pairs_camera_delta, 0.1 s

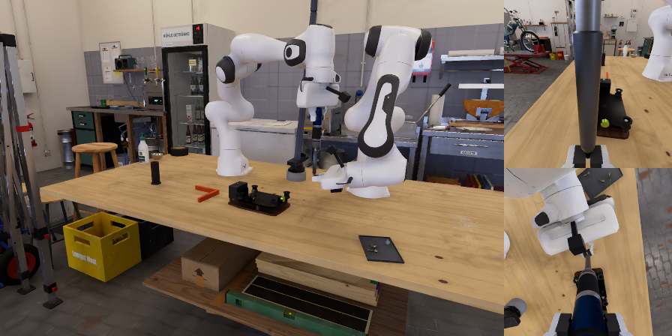R 218 -169 1065, 0 97 24, -68 18 -71, 30. L 224 34 1114, -90 9 42, 39 -23 89, 4. Camera 1229, 0 -97 -25

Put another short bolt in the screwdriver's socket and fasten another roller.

R: position x=+0 y=+4 z=+1 rotation rx=+0.1 ry=+0.1 rz=+0.1 grip=-30 | L: position x=+0 y=-1 z=+0 rotation rx=+0.0 ry=-0.1 rz=+0.1 grip=-4
